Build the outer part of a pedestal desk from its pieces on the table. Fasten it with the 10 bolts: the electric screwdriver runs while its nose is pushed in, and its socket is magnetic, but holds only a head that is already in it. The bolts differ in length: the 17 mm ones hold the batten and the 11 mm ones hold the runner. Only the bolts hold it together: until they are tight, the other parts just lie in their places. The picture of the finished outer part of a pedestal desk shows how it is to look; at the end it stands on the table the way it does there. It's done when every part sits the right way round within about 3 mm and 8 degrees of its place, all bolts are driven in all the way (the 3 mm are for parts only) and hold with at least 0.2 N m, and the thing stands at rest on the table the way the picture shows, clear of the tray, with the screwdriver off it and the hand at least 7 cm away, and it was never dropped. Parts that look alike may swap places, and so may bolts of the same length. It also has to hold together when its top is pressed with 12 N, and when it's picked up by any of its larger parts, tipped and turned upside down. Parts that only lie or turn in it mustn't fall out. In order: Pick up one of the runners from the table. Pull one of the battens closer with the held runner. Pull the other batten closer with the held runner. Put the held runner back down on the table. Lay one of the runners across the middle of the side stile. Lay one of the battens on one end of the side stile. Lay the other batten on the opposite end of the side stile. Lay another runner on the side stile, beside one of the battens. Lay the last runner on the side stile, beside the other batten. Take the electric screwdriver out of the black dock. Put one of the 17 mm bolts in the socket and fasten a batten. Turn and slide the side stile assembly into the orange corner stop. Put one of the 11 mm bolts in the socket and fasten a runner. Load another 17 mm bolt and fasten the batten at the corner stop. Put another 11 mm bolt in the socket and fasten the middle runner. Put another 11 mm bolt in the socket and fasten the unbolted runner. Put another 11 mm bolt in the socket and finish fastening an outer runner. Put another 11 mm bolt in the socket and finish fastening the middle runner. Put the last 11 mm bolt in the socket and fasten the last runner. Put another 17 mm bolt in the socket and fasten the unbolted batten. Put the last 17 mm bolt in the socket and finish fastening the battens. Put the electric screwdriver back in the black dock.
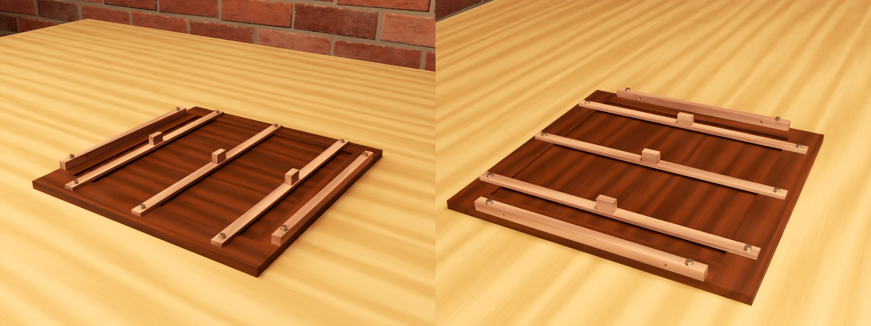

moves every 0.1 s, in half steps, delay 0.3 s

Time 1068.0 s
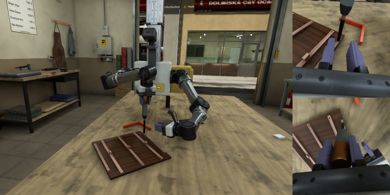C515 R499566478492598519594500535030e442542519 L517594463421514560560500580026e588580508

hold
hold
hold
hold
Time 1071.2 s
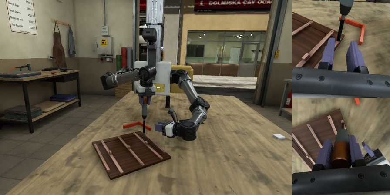C515 R499567478493598519594500535030e441542519 L517594463421514560560500580026e588580508

R500504500499470501500
R500504500499466501500
R497504500500462500500
R499504499500460500500
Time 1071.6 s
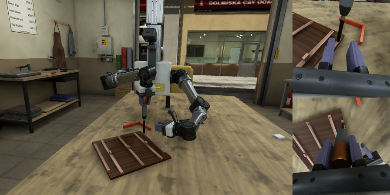C515 R499567478491598518589500545030e441542519 L517594463421514560561500580026e588580508

R499502499500460500500
R500502500500462500500
R499502499500462500500
R499502499500460500500
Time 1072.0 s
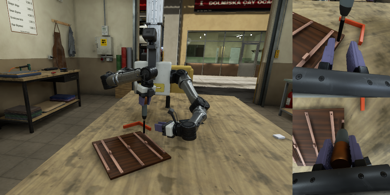C515 R498567478486598515574500567030e442541519 L517594463421514560560500580026e588580508

R499502499500460500500
R500502500500460500500
R500502500500462500500
R499502499500462500500
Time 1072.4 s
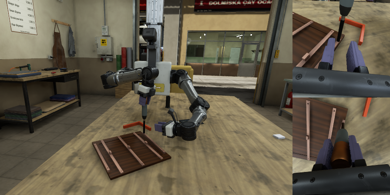C515 R498567477483598511553500585030e442540519 L517594463421514560561500580026e588580508

R499502499500462500500
R501502499500462500500
R501500499500464500500
R500500500500470500500
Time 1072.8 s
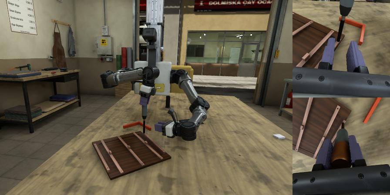C515 R498567477481598506527500596030e441540519 L517594463421514560561500580026e588580508

R500502500500476500500
R500502500500486500500
R500502500500494500500
hold
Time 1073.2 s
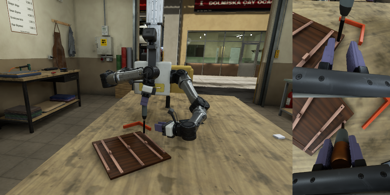C515 R498567477480598501504500600030e440539519 L517594463421514560561500580026e588580508

hold
hold
hold
hold
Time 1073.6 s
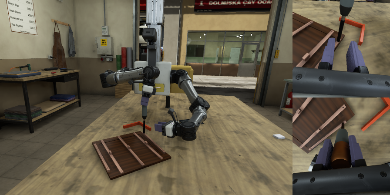C515 R498567477479598500499500600030e440539519 L517594463421514560560500580026e588580508

Re506526500
R500500500 Le501502499
hold
hold
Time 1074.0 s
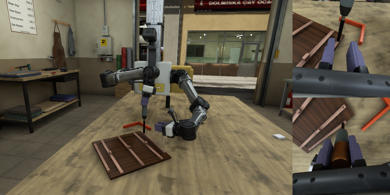C515 R498567477479598500499500600030e440541519 L517594463421514560561500580026e589580508

R499502499
R500502500
R500502500
R500500500
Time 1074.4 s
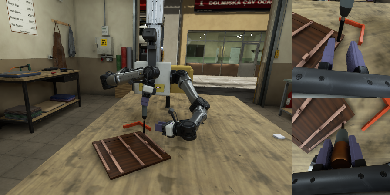C515 R498567477480598500499500600030e440542519 L517594463421514560561500580026e589580508

hold
hold
hold
hold
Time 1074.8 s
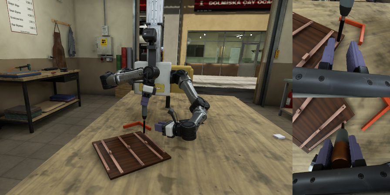C515 R498567477480598500499500600030e440542519 L517594463421514560561500580026e589580508

hold
hold
hold
hold
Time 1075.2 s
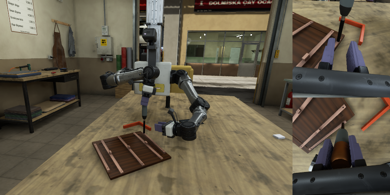C515 R498567477480598500499500600030e440542519 L517594463421514560561500580026e589580508

hold
R500502500
hold
hold
